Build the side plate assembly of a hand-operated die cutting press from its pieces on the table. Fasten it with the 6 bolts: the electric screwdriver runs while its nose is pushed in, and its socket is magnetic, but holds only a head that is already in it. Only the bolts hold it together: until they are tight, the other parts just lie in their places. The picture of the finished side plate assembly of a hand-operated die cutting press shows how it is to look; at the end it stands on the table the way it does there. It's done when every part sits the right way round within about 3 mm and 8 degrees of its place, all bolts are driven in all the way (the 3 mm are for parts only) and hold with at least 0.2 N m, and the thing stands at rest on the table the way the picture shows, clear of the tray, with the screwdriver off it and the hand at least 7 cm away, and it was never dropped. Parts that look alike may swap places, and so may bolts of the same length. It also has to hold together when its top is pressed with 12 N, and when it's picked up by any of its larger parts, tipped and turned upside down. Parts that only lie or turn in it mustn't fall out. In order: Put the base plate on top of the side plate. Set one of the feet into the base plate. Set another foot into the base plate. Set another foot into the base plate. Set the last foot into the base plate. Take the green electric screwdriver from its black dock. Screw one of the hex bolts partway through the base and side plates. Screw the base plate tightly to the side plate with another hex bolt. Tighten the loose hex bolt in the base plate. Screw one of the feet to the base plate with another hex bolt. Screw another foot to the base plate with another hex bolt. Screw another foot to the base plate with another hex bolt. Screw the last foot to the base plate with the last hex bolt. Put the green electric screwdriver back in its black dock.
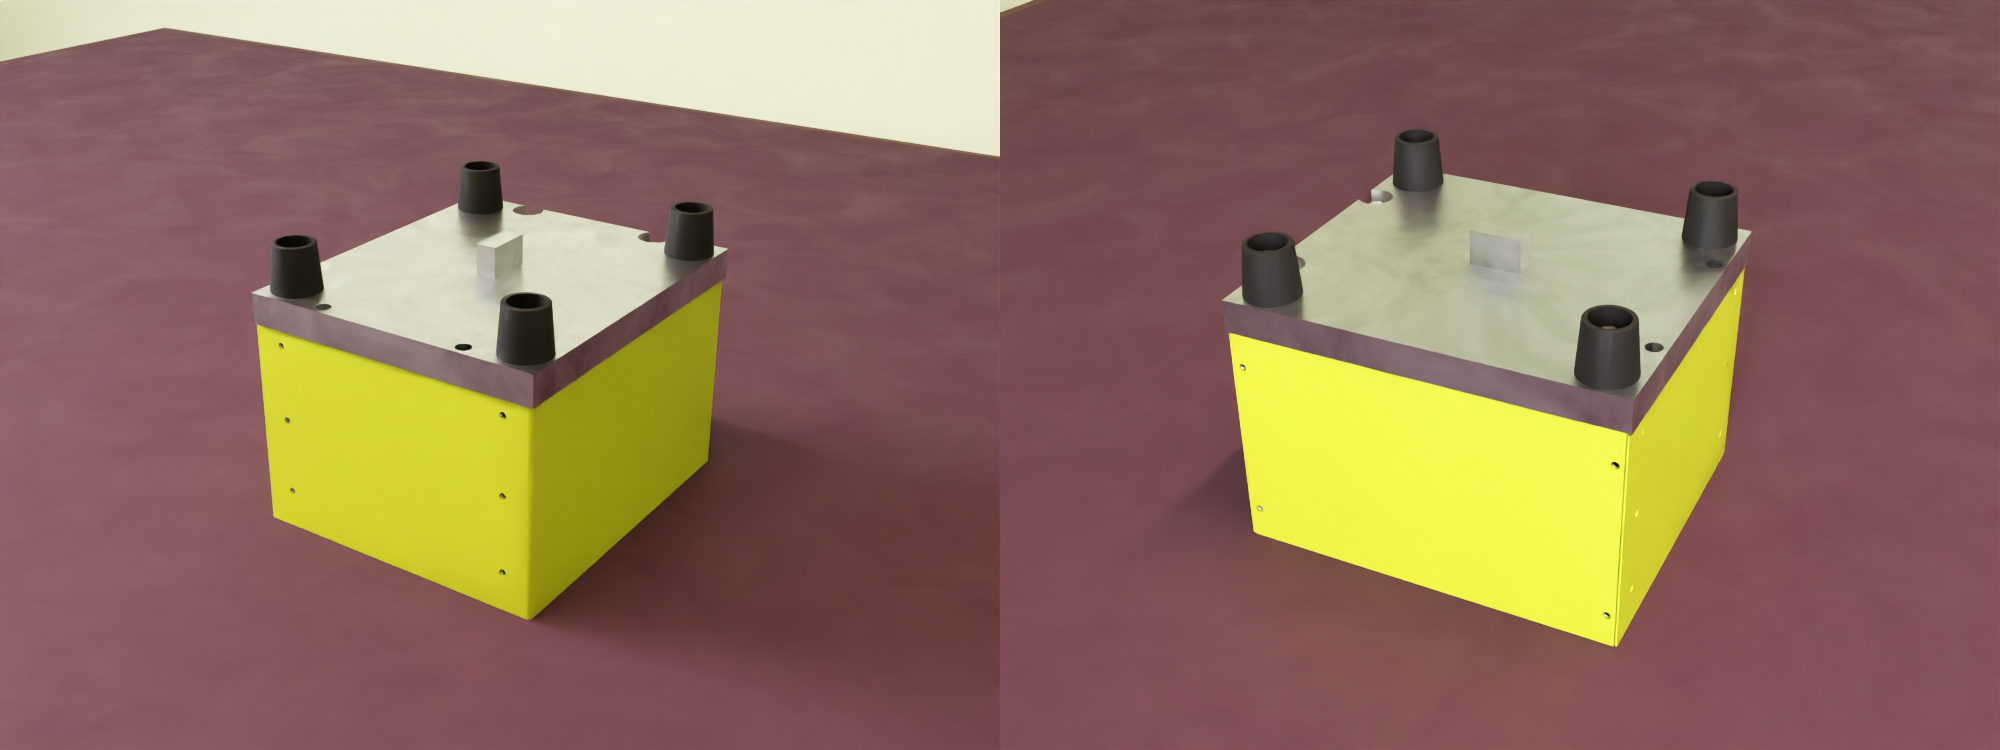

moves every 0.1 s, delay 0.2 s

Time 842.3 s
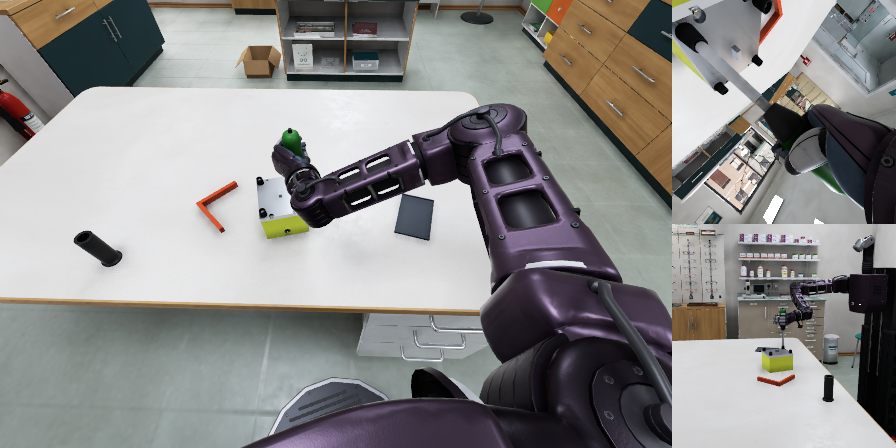C553 R480595373528510596404511527000t513535601i518538604m504531602r490538602l476540591e550557326 E482554

R499496498
hold
hold
R500498499500500500500
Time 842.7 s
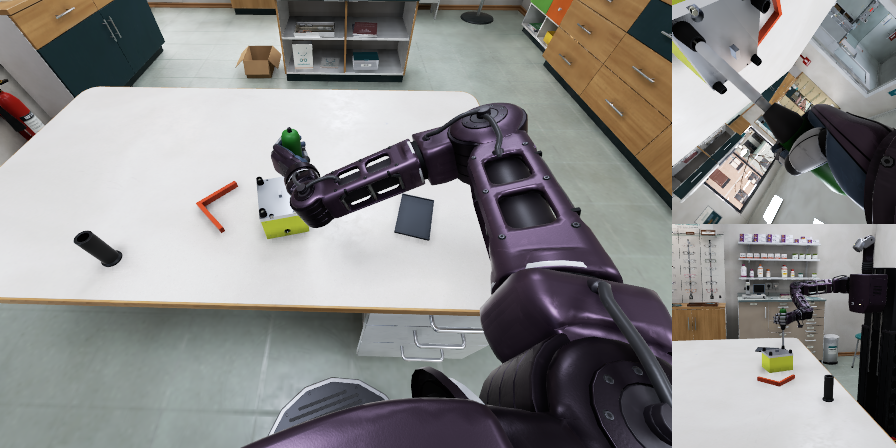C553 R480594373528509596404511527000t513535601i518538604m504531602r490538602l476540591e550557326 E482554

hold
hold
R499499498
hold
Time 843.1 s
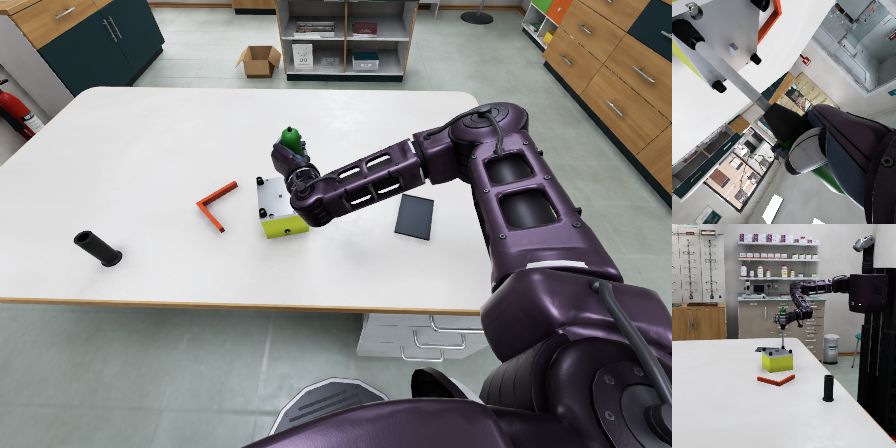C553 R480594373528509596404511527000t513535601i518538604m504531602r490538602l476540591e550557326 E482554

hold
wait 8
R499500498
R499501498
R499501499
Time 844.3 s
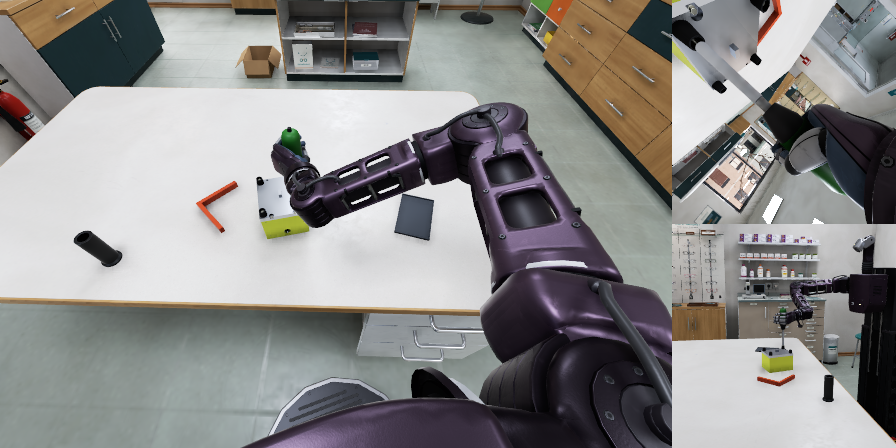C553 R480594373528509596404511527000t513535601i518538604m504531602r490538602l476540591e550557326 E482554

R499500499
R499500499
R499501498
R499502498
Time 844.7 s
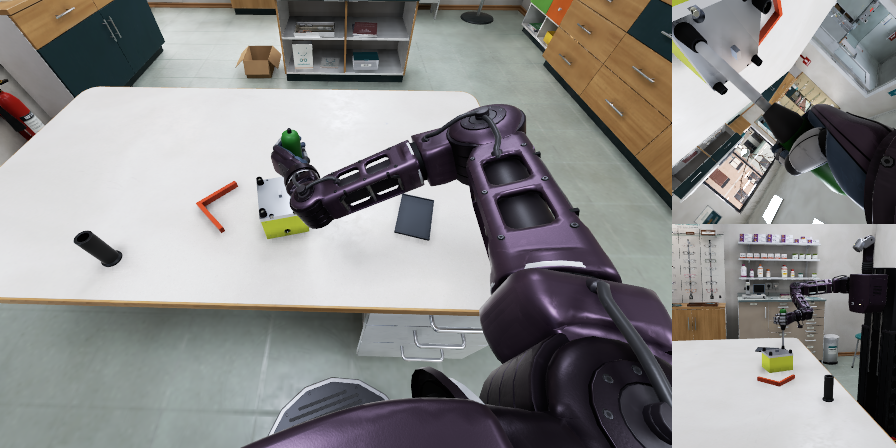C553 R480595373528509596404511527000t513535601i518538604m504531602r490538602l476540591e549557326 E482554

R499499499
hold
hold
hold
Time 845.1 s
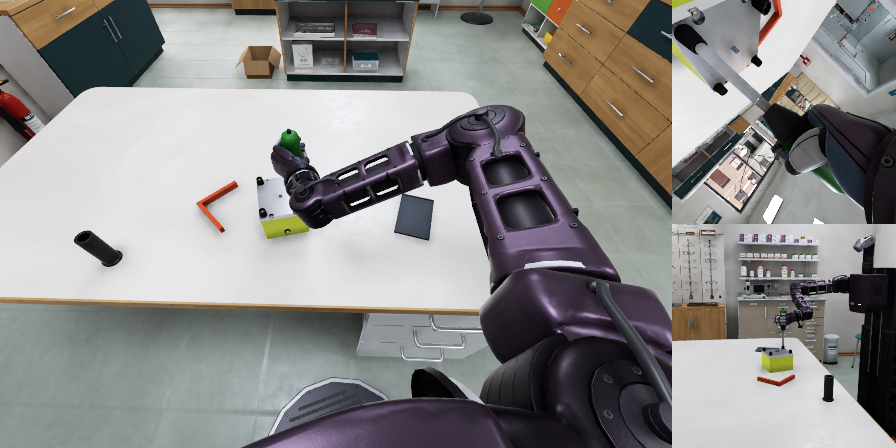C553 R480595374528509596404511527000t513535601i518537604m504531602r490538602l476540591e549557326 E482554

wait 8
R500499498
R501499498
R502499498
R503499498
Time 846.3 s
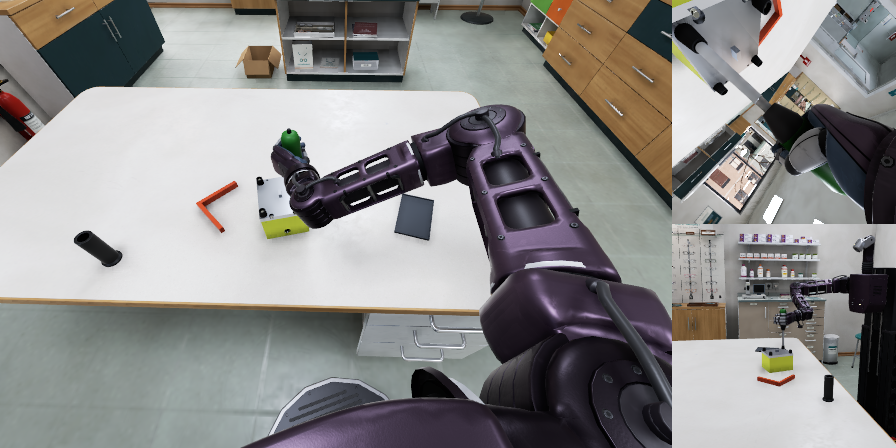C553 R480595373528509596404511527000t513535601i518537604m504531602r490538602l476540591e550557326 E482554

R503499498
R501499499
R498499499
R496499500
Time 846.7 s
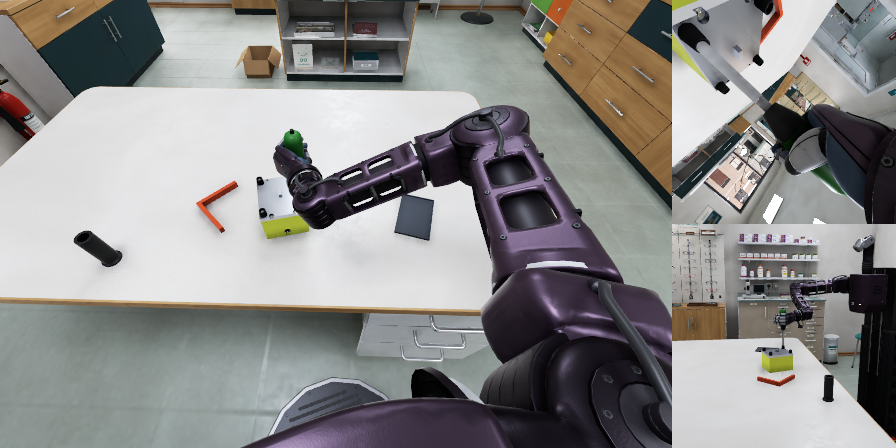C553 R481595373528509596404511527000t513535601i518537604m504531602r490538602l476540591e551557326 E482554

R496499500
R496498500
R496498500
R497499499
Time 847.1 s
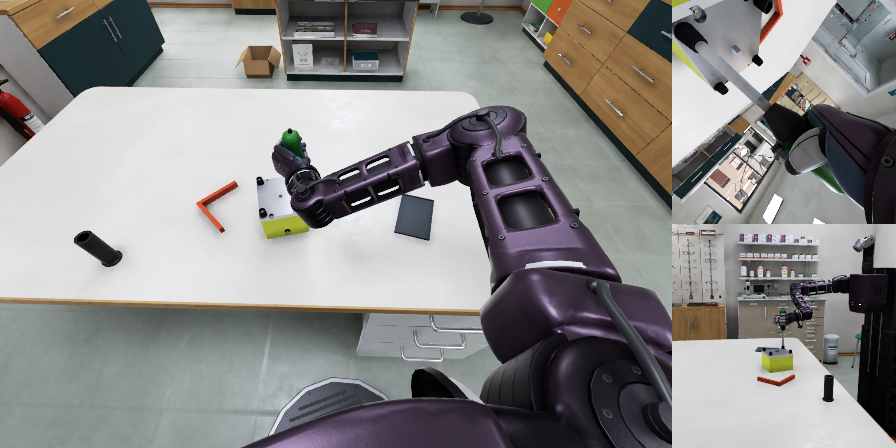C553 R480595374528509596404511527000t513535601i518537604m504531602r490538602l476540591e549558326 E482554

R500499498
R501498497
R502498497
R503499497
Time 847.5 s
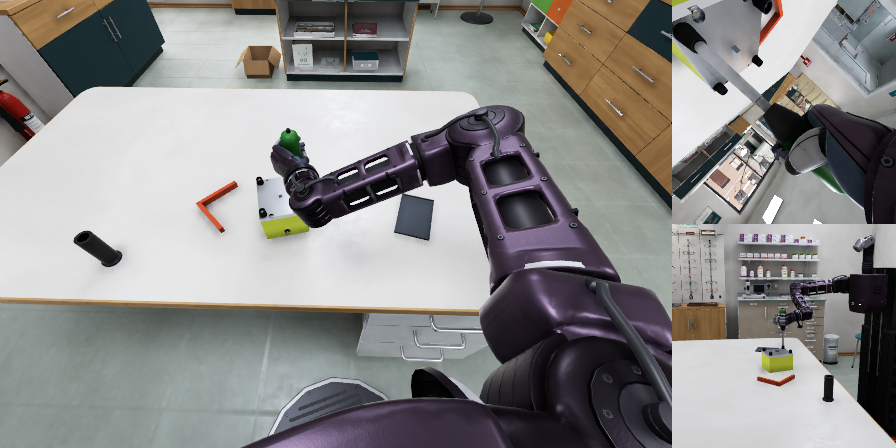C553 R480595374528509596404511526000t512535601i518537604m504531602r490538602l476540591e550557326 E482554

R503499496
hold
R499499499
R497499500
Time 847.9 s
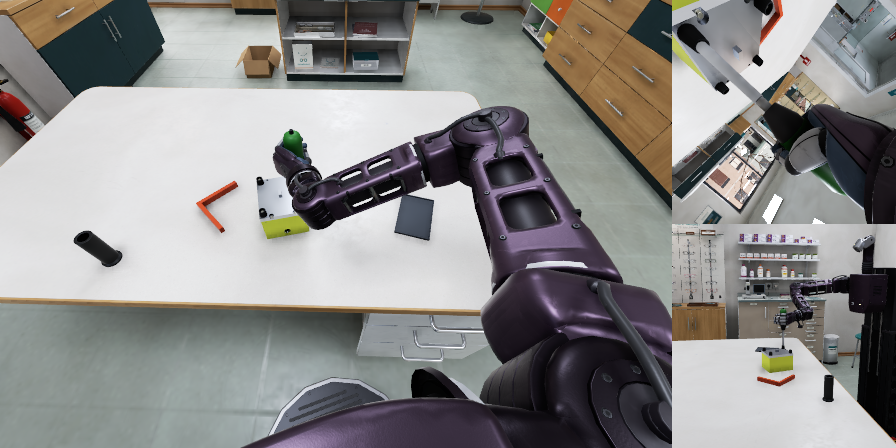C553 R481595373528509596404511527000t513535601i518537604m504531602r490538602l476540591e551558326 E482554

R496500499l499497499
R496500499
R496499500
R498499500
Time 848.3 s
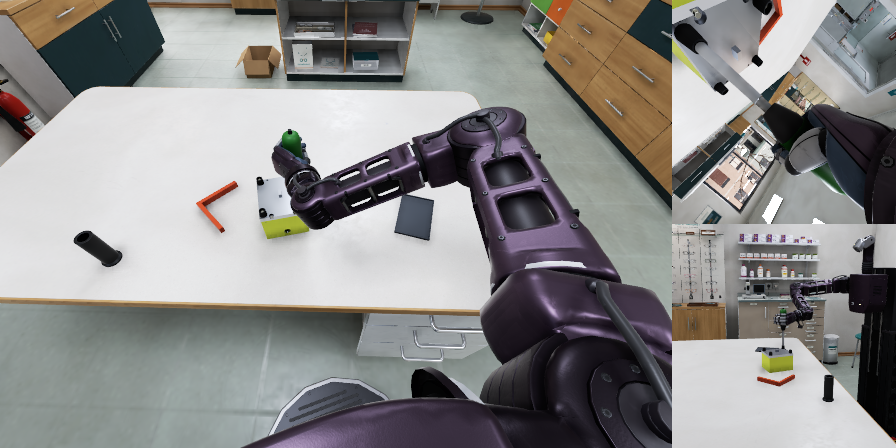C553 R480595373528509596404511527000t512535601i518537604m504531602r490538602l476540591e550558326 E482554

R500499499i496471478
R501499498l499497499
R501499498
R501499498
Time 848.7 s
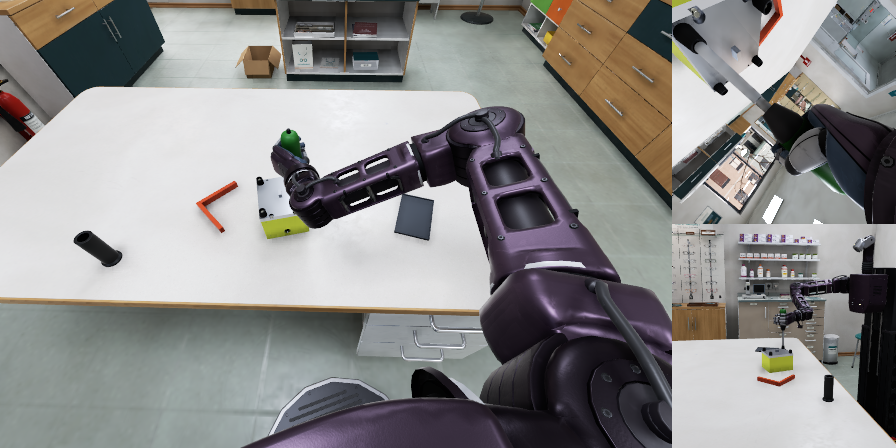C553 R480595373528509596404511527000t513535601i518538604m504531602r490538602l476540591e550558326 E482554

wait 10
R499501498
R499502498
R500504498
R500505499
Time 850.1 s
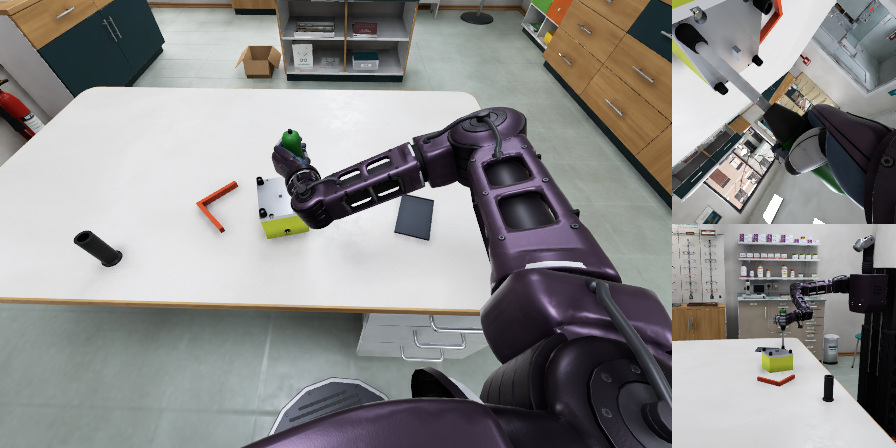C553 R480595373528509596404511527000t513535601i518538604m504531602r490538602l476540591e550558326 E482554

hold
hold
hold
R499503499
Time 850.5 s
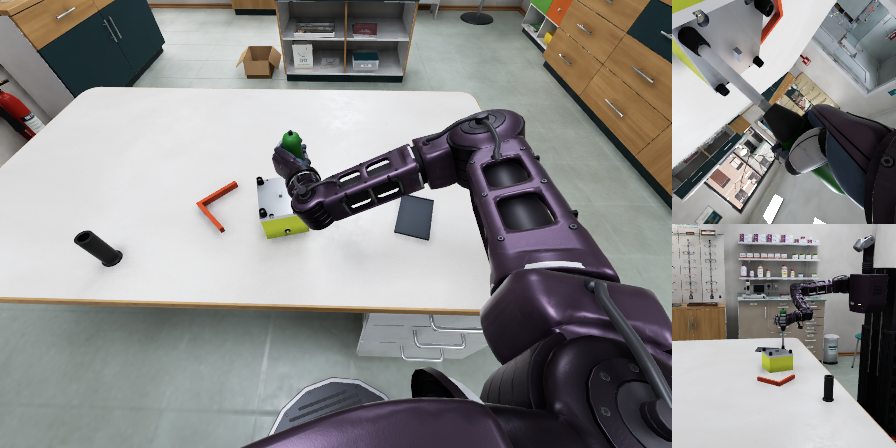C553 R480596374528509596404511527000t513535601i518538604m504531602r490538602l476540591e550559326 E482554

hold
hold
hold
hold
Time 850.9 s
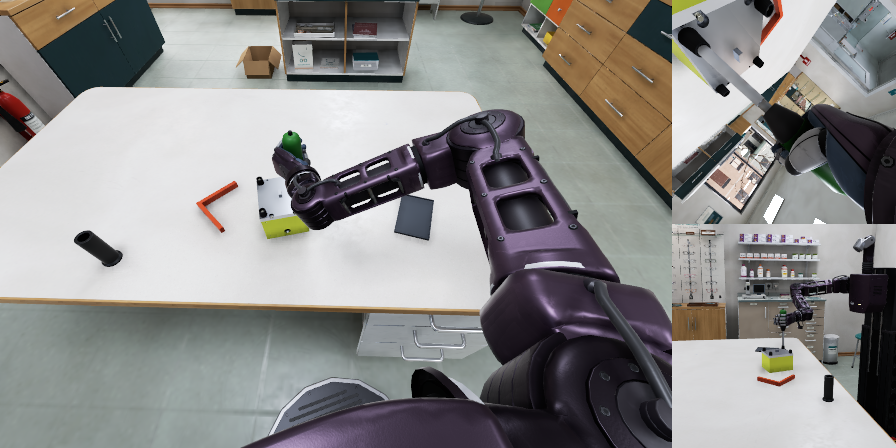C553 R480596374528510596404511527000t513535601i518538604m504531602r490538602l476540591e550559326 E482554

hold
hold
hold
hold
